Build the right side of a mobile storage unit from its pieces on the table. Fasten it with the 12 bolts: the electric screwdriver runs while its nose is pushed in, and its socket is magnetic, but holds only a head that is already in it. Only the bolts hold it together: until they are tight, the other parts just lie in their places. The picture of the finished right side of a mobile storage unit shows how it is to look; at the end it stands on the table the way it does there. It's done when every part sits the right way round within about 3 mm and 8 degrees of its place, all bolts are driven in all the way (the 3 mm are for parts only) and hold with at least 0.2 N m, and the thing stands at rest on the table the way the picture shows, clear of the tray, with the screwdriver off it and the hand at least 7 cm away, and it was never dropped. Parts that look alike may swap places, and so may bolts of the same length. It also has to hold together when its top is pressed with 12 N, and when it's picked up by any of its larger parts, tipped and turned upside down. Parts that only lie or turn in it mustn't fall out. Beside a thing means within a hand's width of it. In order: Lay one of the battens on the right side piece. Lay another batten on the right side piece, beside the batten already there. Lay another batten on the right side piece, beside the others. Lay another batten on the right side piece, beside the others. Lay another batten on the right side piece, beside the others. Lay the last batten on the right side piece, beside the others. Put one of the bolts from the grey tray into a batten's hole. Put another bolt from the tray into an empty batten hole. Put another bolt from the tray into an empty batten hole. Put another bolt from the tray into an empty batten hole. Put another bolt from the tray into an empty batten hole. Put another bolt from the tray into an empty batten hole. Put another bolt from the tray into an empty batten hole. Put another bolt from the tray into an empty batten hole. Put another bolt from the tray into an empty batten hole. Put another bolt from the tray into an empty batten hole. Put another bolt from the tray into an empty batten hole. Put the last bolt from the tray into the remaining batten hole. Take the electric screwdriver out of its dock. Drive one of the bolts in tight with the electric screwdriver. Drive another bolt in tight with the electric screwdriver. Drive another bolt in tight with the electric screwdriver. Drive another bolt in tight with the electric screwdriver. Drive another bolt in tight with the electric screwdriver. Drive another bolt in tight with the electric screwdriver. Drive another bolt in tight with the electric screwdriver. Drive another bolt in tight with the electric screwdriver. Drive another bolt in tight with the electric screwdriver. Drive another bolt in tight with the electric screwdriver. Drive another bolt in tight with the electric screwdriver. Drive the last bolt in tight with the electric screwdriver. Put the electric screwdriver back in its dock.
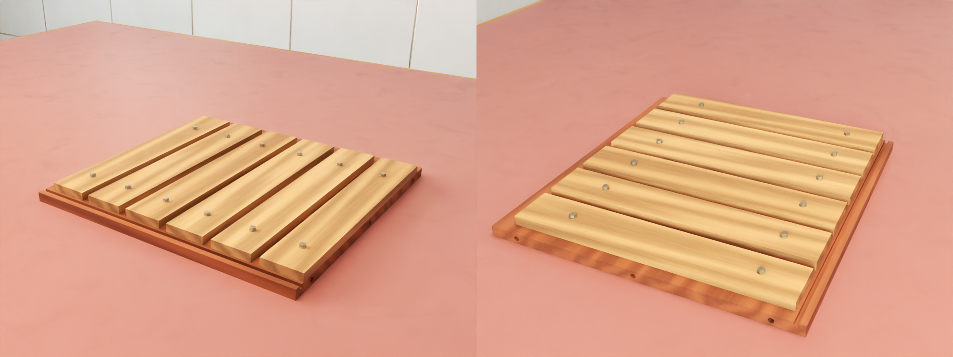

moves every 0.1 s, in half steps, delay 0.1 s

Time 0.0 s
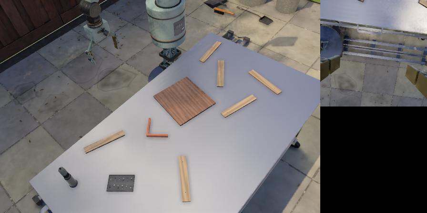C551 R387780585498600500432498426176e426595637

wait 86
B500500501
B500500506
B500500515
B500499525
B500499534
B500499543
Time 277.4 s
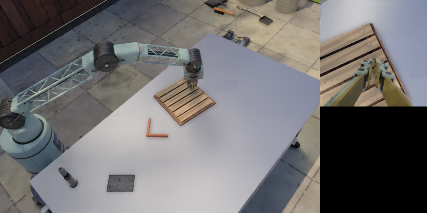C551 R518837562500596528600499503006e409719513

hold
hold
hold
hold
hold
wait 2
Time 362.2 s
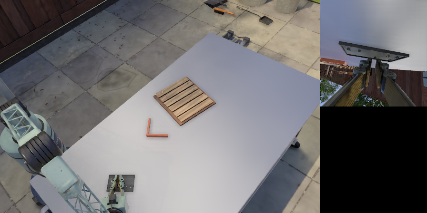C551 R407847407490541590401501489012e365713379

R501504498
R501504498
R501504498
R499504498
R498506499
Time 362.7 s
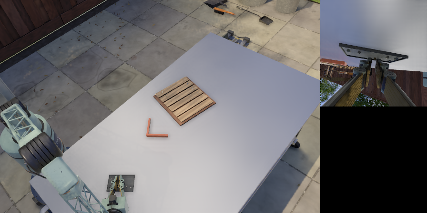C551 R407848406490541591401501489012e365714379

R498506499
R498506501
R500500500
hold
hold
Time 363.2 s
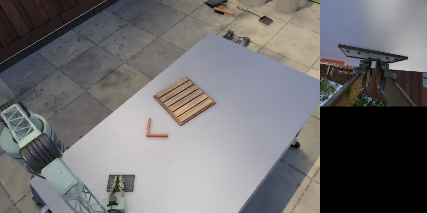C551 R407848406490541591401502489012e365715378

hold
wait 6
R500502500500500500494
R500502500500500500494
R500502500500500500494
hold
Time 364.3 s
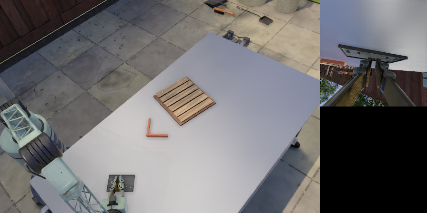C551 R407848406490541591401502489006e365714378

R500500500500500500495
hold
hold
hold
hold
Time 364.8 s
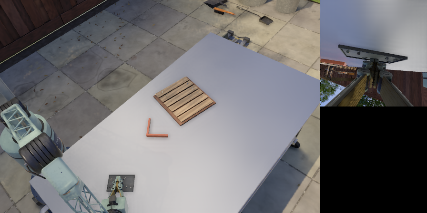C551 R407848406490541590401501489000e365714378

hold
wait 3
R500500500500500500514
R500500500500500500512
hold
hold
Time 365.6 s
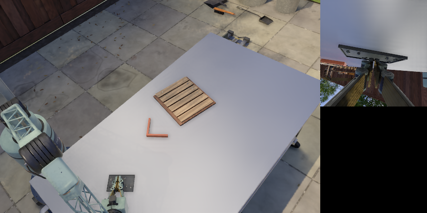C551 R407848406490541591401501489011e365714378

hold
R500496500
R500490500
R500486500
R499484498500500500510
R500480492
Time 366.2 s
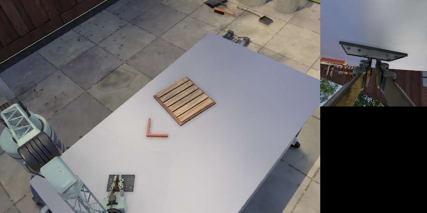C551 R407846406490542590401502489012e364713379

R501478481
R504486463
R504498449
R504508449
R503512460
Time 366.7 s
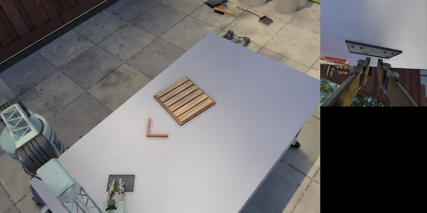C551 R408843397490542590401501489022e362713377

R502508479
hold
hold
hold
hold
hold
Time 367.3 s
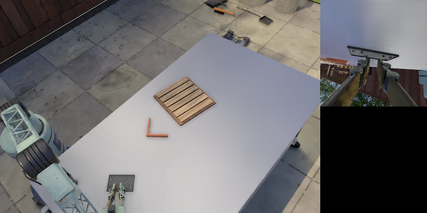C551 R408844393490541591401501489022e362717374

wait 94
R497496497
R491484490
R483480476500502500500
R474488460500504500500
R470504454500504500500
R475516463
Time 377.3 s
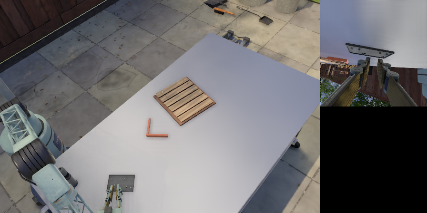C551 R405841389491542590401501490022e358715372

R484520480500502500500
hold
hold
hold
hold
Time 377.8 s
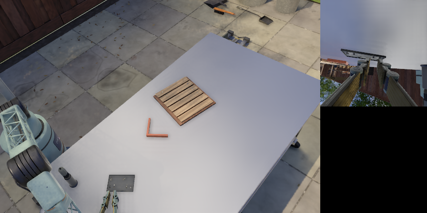C551 R401844384493541591400502492022e355718368

hold
hold
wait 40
R499500504500500500490
R499502517
R499502532500502500500
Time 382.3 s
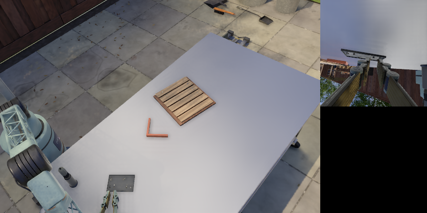C551 R401844384493542591400502492022e355718368

R501504539
R500504537500502500500
R499506534
R496506528
R498508521
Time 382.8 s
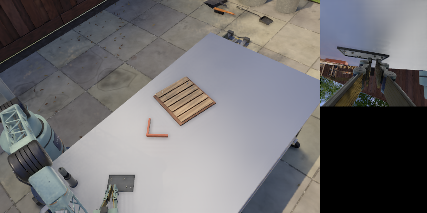C551 R401845393494541591400502493012e357714371

R498506513500502500500
R500502506
hold
hold
hold
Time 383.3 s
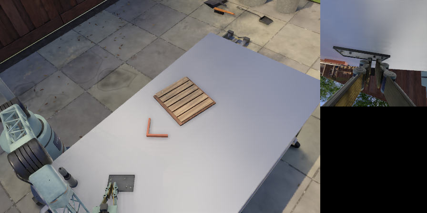C551 R401846396495541591400502494012e357713372

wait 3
R500502500
R500504500
R500506500
hold
R500504500
hold
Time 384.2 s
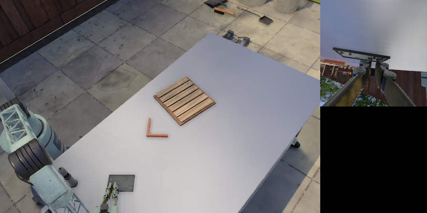C551 R401847396495541591400502494012e357714372

R500504500
hold
R500502500
R501502502498500501488
hold
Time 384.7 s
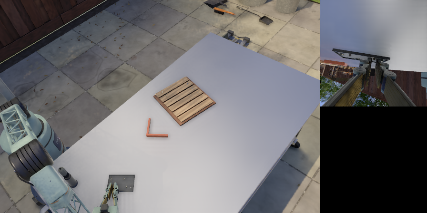C551 R401848396495541591400502494012e357714372

hold
hold
hold
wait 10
R502490501
R506468507
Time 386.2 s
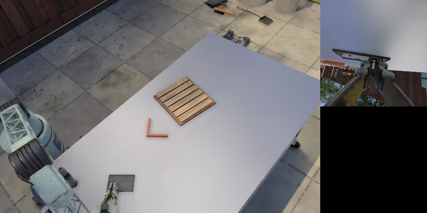C551 R401848396495542591400501494006e357714372

R518452520494500500500
R537454543485498498500
R556466565479498500500
R568480578475498501500
R574488583473500499500
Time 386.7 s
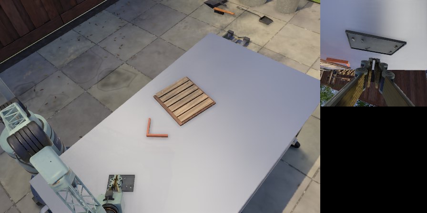C551 R410839406494551586400501493006e360701383

R574492583472502498500
R573494581470502496500
R573494579470502496500
R573496581468502497500
R572496583466502497500
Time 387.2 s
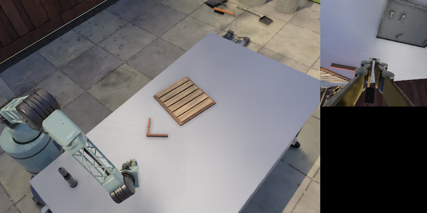C551 R429837426494571571400499492006e368685408

R573496587465502495500
R572494585465502495500
R572496583465502495500
R572496583465502495500
R574498585465500495500
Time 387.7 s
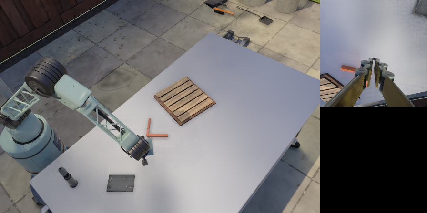C551 R448836447495588547400498493006e373674437

R577500586465500495500
R579500586466500497500
R578498582465500495500
R576498582467500495500
R573500587467500495500
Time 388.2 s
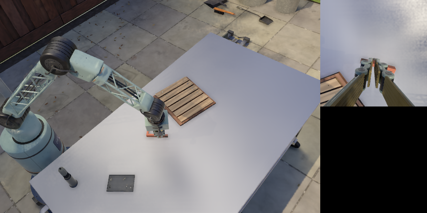C551 R468835468496598519400497493006e380672464

R573502587467500495500
R570504586468500497500
R570502584468500497500
R569504582470500496500
R571506580472500496500
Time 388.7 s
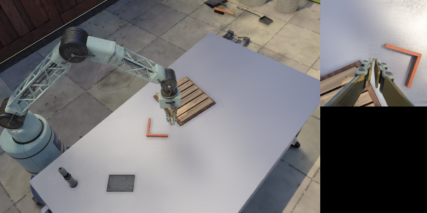C551 R486835489497600492400496494006e388680490

R569506574474500495500
R562508565478500496500
R554512557482498497500
R541518542487498498500
R527520528491500496500
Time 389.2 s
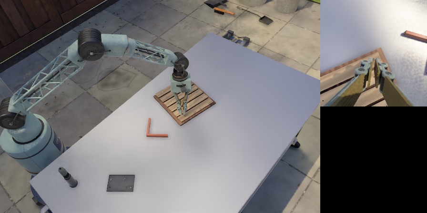C551 R502836507498597474400496494006e398696511

R515518515
R505512505
hold
hold
hold
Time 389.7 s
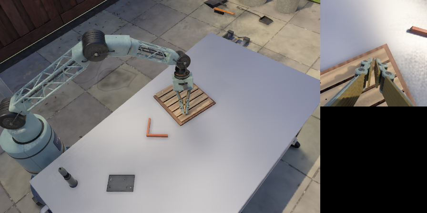C551 R505838510500596471400498494006e400702515

hold
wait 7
R500502500
R500508500499500498500
R500512500499500496500
R500512500
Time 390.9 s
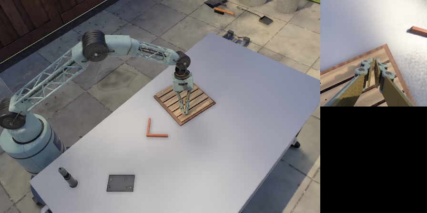C551 R505839510500596471400498494006e400702515

R500508500
R500506500
hold
R499504498
R499504498
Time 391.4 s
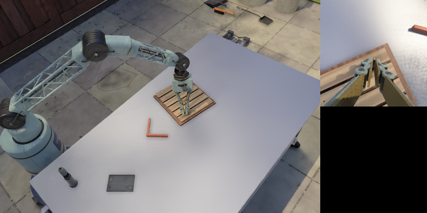C551 R505841509501596471400500494006e400702515

R500506500
hold
hold
R500506500502500499500
hold
hold
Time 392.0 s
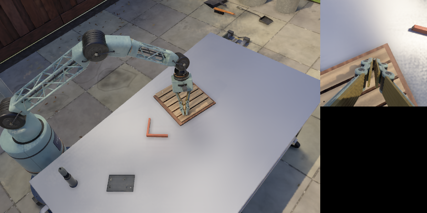C551 R505841509501595470400500494006e400702515

hold
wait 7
R500504500
R500502500
R500500500
R501496502
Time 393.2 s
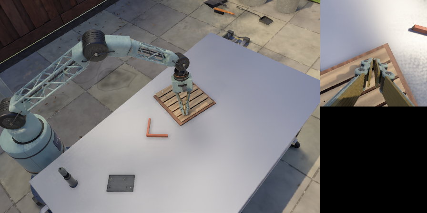C551 R505841509501596471400500494006e400702515

hold
hold
R500502500
R500504500
R500504500
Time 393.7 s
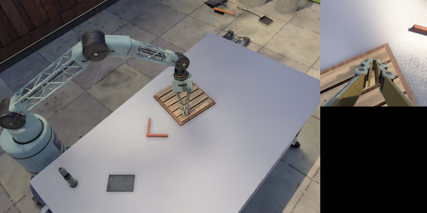C551 R505841510501596471400500494006e400702515

R501504502
R500504500
hold
hold
hold
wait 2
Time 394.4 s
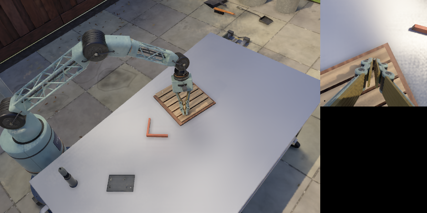C551 R505841510501596471400500494006e400702515

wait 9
R500502500
R500498500
R501496498
R501494498
R499498498
hold
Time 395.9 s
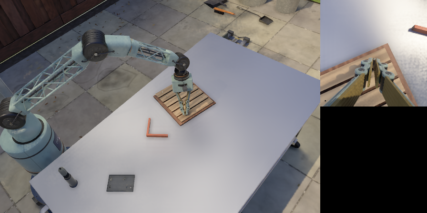C551 R505840509501596471400500494006e400702515

R500504500
R500506500
hold
R500504500
R500506500
hold
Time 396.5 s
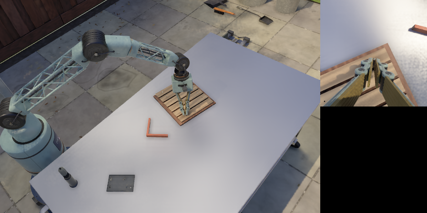C551 R505841509501596471400500494006e400702515

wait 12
R500504500
R500500500
R500498500
R502496499
hold
R501500502
R501504502
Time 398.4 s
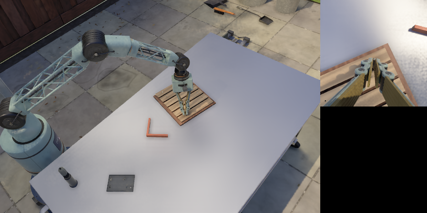C551 R505841509501596471400500494006e400702515

R501504502
R500504500
hold
R498504501
R498504501
